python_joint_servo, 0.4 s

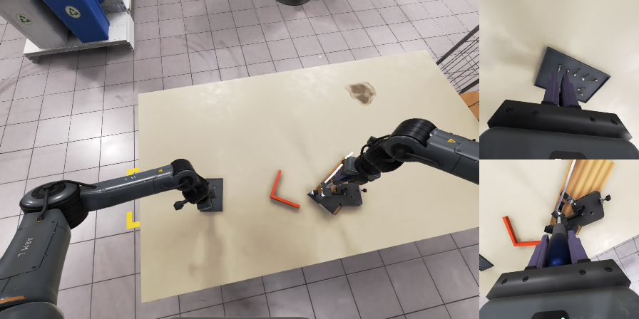R joints 96 63 -123 108 -63 -6 -32, 411 -373 200, 1 -1 -100, -25 -97 0, 35. L joints 52 33 -95 96 -63 -32 70, 354 131 43, 1 -5 -100, 97 25 0, 9. Torso joints 532. Base. Head 0 69. Camera 216 0 879, 36 0 -93, 0 -100 0
right.servo_j([1.684, 1.102, -2.150, 1.893, -1.098, -0.106, -0.563])
right.gripper.move(0.035)
left.servo_j([0.915, 0.581, -1.650, 1.680, -1.092, -0.561, 1.221])
left.gripper.move(0.009)
torso.move(0.532)
base.move(0.000, 0.000, 0.000)
head.move(0.001, 1.201)

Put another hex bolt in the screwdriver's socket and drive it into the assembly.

right.servo_j([1.683, 1.102, -2.148, 1.898, -1.100, -0.109, -0.558])
right.gripper.move(0.000)
left.servo_j([0.915, 0.581, -1.650, 1.679, -1.091, -0.560, 1.220])
head.move(0.002, 1.201)
